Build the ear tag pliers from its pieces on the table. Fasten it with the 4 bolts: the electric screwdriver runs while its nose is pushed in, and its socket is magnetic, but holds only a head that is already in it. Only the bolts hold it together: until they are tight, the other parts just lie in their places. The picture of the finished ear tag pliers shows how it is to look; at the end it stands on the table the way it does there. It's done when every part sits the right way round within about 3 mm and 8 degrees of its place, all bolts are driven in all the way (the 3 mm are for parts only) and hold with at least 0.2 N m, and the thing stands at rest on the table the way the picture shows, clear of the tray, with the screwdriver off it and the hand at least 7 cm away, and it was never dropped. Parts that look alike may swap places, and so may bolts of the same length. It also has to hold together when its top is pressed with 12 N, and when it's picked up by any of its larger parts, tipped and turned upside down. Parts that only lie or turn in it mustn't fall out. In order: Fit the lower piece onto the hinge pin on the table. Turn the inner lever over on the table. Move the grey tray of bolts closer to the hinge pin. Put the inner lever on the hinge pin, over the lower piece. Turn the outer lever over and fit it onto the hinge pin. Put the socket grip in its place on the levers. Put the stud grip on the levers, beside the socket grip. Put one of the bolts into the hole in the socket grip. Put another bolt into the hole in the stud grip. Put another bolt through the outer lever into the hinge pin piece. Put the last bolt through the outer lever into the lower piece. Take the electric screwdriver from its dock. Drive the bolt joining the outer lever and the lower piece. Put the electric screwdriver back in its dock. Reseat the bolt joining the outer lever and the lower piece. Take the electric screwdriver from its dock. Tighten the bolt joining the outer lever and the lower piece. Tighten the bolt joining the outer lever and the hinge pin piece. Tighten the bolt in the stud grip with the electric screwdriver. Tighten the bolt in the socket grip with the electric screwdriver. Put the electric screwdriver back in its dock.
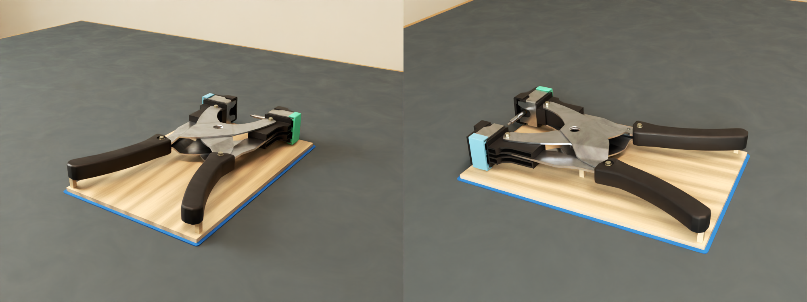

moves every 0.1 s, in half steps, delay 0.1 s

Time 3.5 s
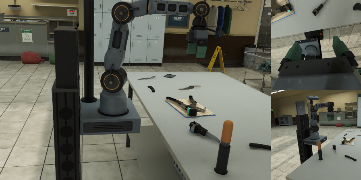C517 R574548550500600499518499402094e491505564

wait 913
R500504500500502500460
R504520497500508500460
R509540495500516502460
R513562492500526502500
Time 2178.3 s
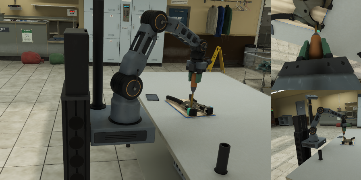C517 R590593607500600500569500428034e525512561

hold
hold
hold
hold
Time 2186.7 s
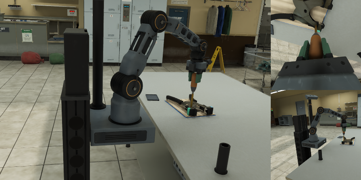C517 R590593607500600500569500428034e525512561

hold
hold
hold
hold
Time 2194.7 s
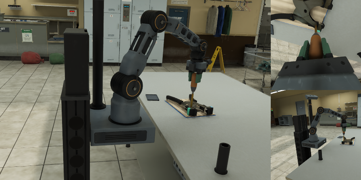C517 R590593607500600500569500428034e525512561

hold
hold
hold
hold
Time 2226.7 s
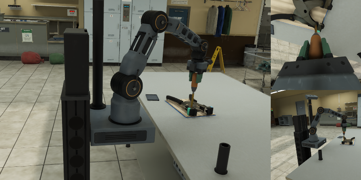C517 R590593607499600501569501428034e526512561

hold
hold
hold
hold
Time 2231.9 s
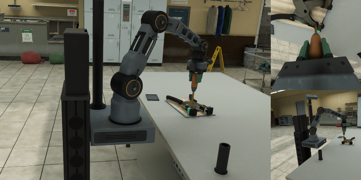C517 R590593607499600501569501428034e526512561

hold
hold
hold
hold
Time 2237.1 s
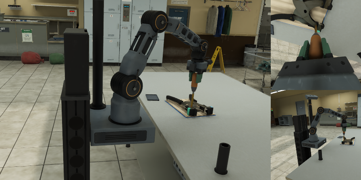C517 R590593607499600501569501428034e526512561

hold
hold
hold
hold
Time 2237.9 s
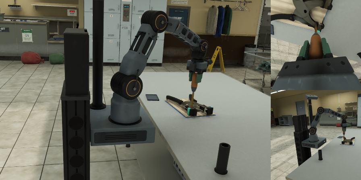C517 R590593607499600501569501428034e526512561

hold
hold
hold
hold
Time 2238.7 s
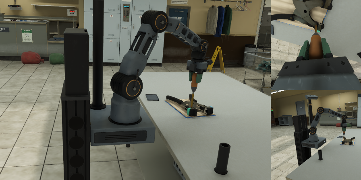C517 R590593607499600501569501428034e526512561

hold
hold
hold
hold
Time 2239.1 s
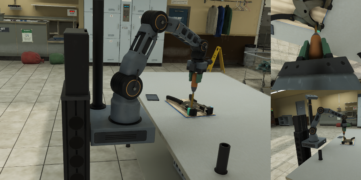C517 R590593607499600501569501428034e526512561

hold
hold
hold
hold
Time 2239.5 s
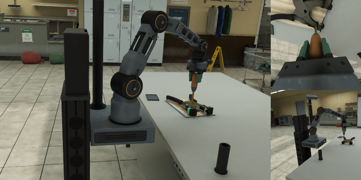C517 R590593607499600501569501428034e526512561

hold
hold
hold
hold
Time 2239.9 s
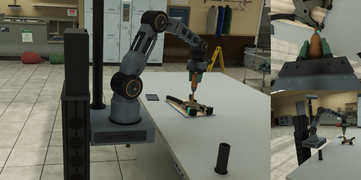C517 R590593607499600501569501428034e526512561

hold
hold
hold
hold
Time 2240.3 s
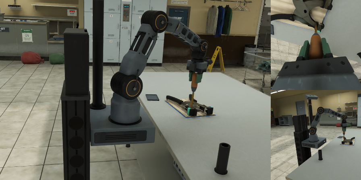C517 R590593607499600501569501428034e526512561

hold
hold
hold
hold
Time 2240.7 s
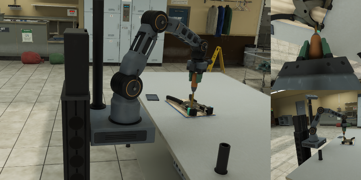C517 R590593607499600501569501428034e526512561

hold
hold
hold
hold
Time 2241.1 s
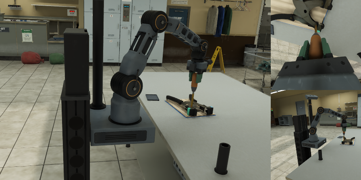C517 R590593607499600501569501428034e526512561

hold
hold
hold
hold
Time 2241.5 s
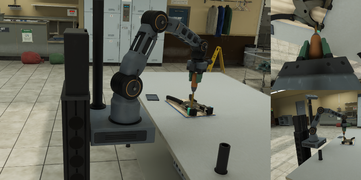C517 R590593607499600501569501428034e526512561

hold
hold
hold
hold
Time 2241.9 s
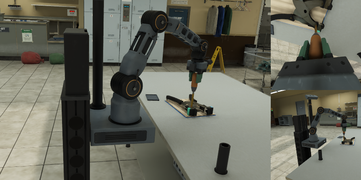C517 R590593607499600501569501428034e526512561

hold
hold
hold
hold
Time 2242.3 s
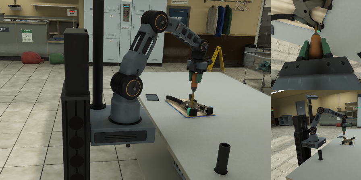C517 R590593607499600501569501428034e526512561

hold
hold
hold
hold
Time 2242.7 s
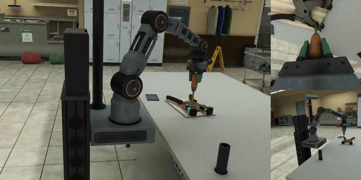C517 R590593607499600501569501428034e526512561

hold
hold
hold
hold
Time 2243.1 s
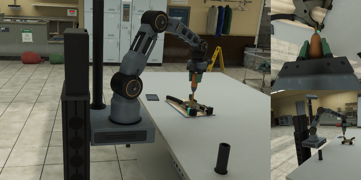C517 R590593607499600501569501428034e526512561

hold
hold
hold
hold
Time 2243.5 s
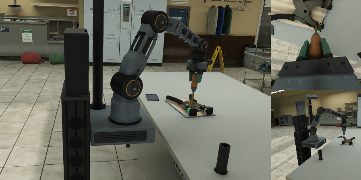C517 R590593607499600501569501428034e526512561

hold
hold
hold
hold
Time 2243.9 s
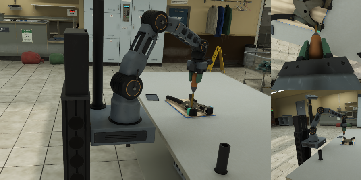C517 R590593607499600501569501428034e526512561

hold
hold
hold
hold
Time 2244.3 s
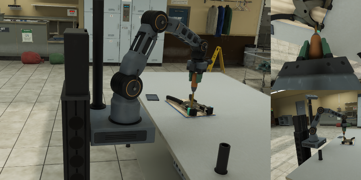C517 R590593607499600501569501428034e526512561

hold
hold
hold
hold
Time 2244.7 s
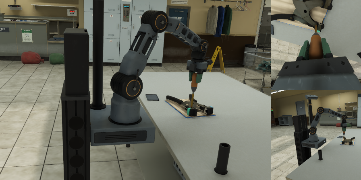C517 R590593607499600501569501428034e526512561

hold
hold
hold
hold
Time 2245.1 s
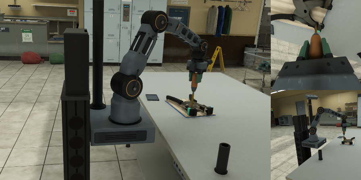C517 R590593607499600501569501428034e526512561

hold
hold
hold
hold
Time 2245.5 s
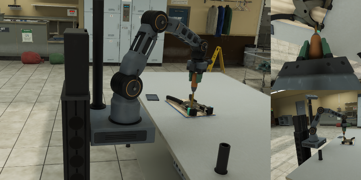C517 R590593607499600501569501428034e526512561

hold
hold
hold
hold
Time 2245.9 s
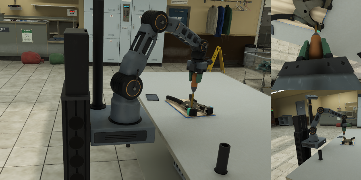C517 R590593607499600501569501428034e526512561

hold
hold
hold
hold
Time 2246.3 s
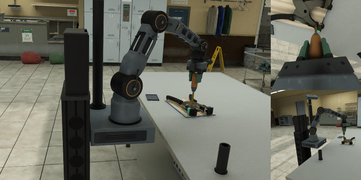C517 R590593607499600501569501428034e526512561

hold
hold
hold
hold
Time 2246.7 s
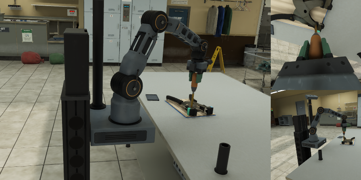C517 R590593607499600501569501428034e526512561

hold
hold
hold
hold
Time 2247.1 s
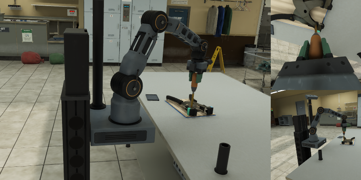C517 R590593607499600501569501428034e526512561

hold
hold
hold
hold
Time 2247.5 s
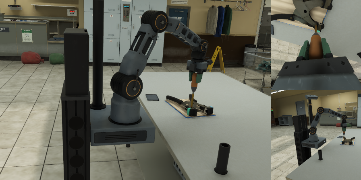C517 R590593607499600501569501428034e526512561

hold
hold
hold
hold
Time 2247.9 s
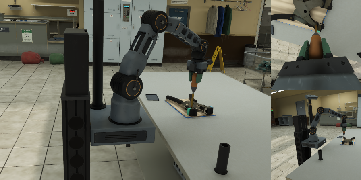C517 R590593607499600501569501428034e526512561

hold
hold
hold
hold
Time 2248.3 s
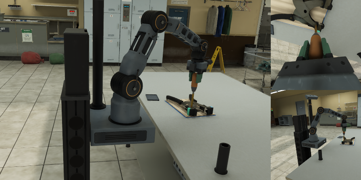C517 R590593607499600501569501428034e526512561

hold
hold
hold
hold
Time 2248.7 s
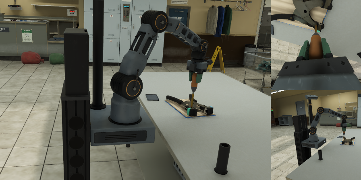C517 R590593607499600501569501428034e526512561

hold
hold
hold
hold
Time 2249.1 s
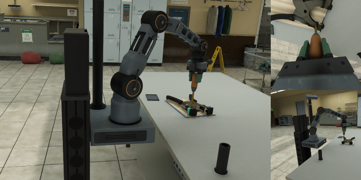C517 R590593607499600501569501428034e526512561

hold
hold
hold
hold
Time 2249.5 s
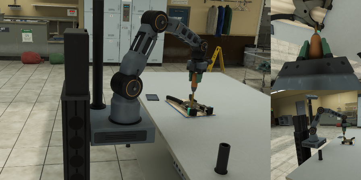C517 R590593607499600501569501428034e526512561

hold
hold
hold
hold
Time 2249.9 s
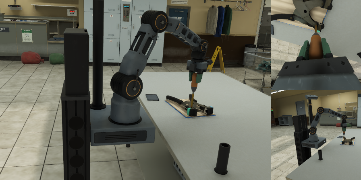C517 R590593607499600501569501428034e526512561

hold
hold
hold
hold
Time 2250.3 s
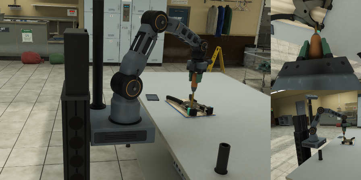C517 R590593607499600501569501428034e526512561

hold
hold
hold
hold
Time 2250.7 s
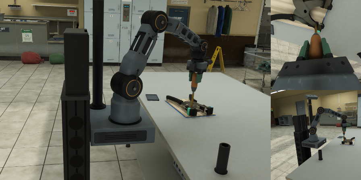C517 R590593607499600501569501428034e526512561

hold
hold
hold
hold
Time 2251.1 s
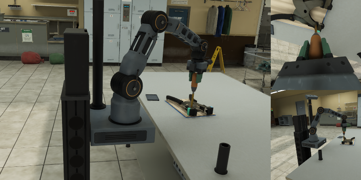C517 R590593607499600501569501428034e526512561

hold
hold
hold
hold
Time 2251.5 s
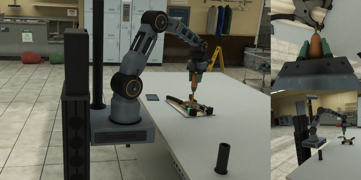C517 R590593607499600501569501428034e526512561

hold
hold
hold
hold
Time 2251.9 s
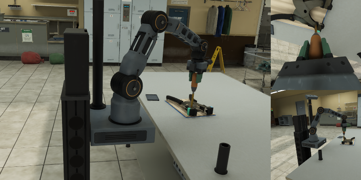C517 R590593607499600501569501428034e526512561

hold
hold
hold
hold
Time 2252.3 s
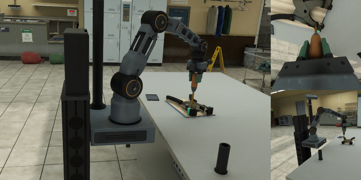C517 R590593607499600501569501428034e526512561

hold
hold
hold
hold
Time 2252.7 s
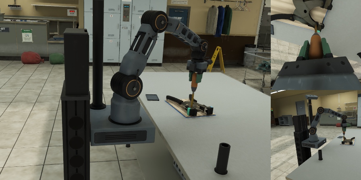C517 R590593607499600501569501428034e526512561

hold
hold
hold
hold
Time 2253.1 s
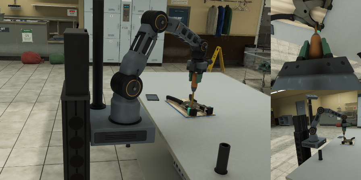C517 R590593607499600501569501428034e526512561

hold
hold
hold
hold
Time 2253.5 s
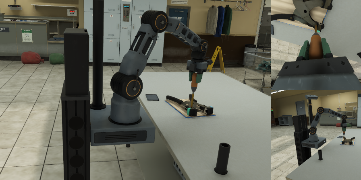C517 R590593607499600501569501428034e526512561

hold
hold
hold
hold
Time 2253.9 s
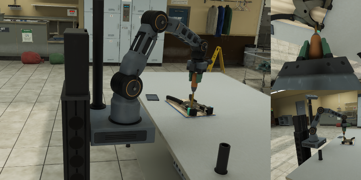C517 R590593607499600501569501428034e526512561

hold
hold
hold
hold
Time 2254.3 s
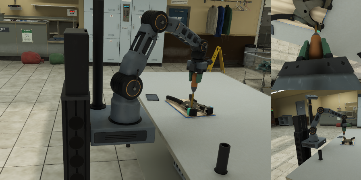C517 R590593607499600501569501428034e526512561

hold
hold
hold
hold
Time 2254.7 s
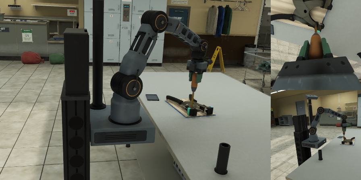C517 R590593607499600501569501428034e526512561

hold
hold
hold
hold
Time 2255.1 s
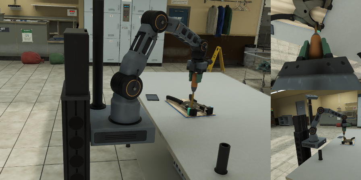C517 R590593607499600501569501428034e526512561

hold
hold
hold
hold
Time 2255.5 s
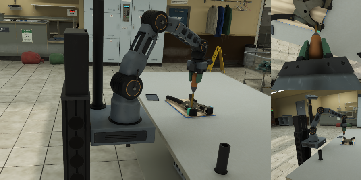C517 R590593607499600501569501428034e526512561

hold
hold
hold
hold
